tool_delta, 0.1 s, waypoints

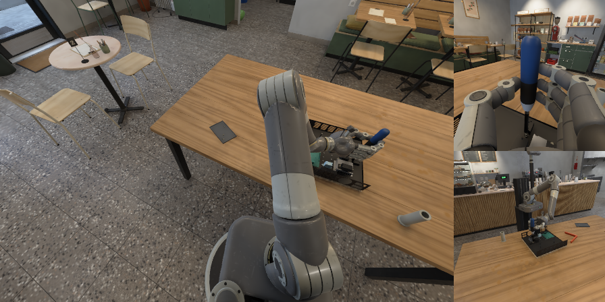R 618 601 448, 100 0 3, 3 0 -100, 26, tips 0 -26 175, 30 23 178, 0 23 178, -30 23 178. Base. Head 12 56. Camera 788, 0 83 56, 100 0 0

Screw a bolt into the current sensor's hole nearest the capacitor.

R496502502500499500486t500524490i500487495m500486495r500486495 E499500
